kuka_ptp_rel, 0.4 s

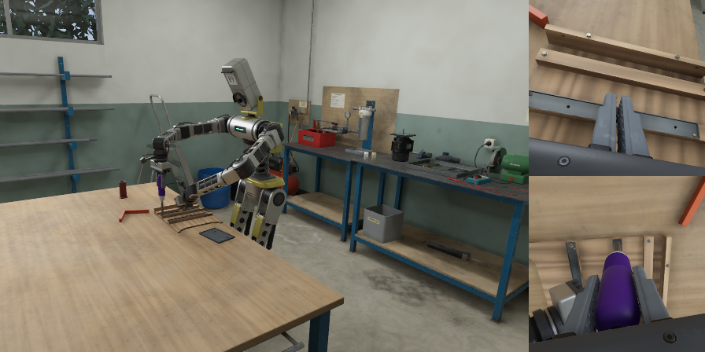R joints 84 8 -89 58 -96 86 40, 548 -39 186, 1 -1 -100, 17 -98 1, 34. L joints 63 25 -102 75 -50 29 -78, 447 -38 52, 0 -79 -61, -100 -1 0, 4. Torso joints 453. Base. Camera 1187 1719 708, -57 -78 -25, -81 58 3

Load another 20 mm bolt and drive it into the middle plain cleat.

R: PTP_REL {A1 -0.19, A2 -0.07, A3 -0.08, A4 -0.17, A5 -0.08, A6 -0.19, A7 -0.08}
R: GRIP(23.7)
L: PTP_REL {A1 -0.02, A2 -0.02, A3 0.02, A4 -0.06, A5 0.02, A6 0.03, A7 -0.03}
L: GRIP(7.1)
